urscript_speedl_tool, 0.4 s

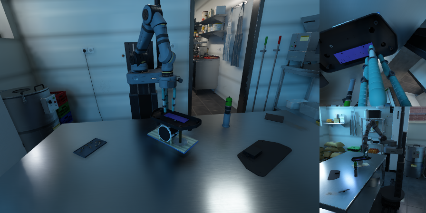R 35 358 852, 0 100 0, -95 0 30, 39. Base. Camera 512, -2 37 93, 100 5 0

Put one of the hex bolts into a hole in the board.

speedl(in_tool([-0.002, 0.000, 0.014, 0.00, 0.00, 0.02]), a=5)
rq_move(200)
set_base([0.000, 0.000, 0.000])
